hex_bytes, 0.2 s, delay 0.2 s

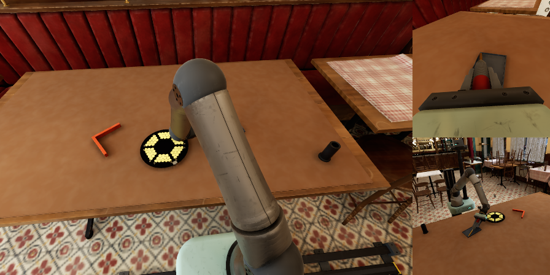R 57 611 587, 70 43 57, 63 0 -78, 30. Base. Camera 652, 0 77 64, 100 0 0

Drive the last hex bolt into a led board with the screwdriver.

800800800800800800FF8800800800
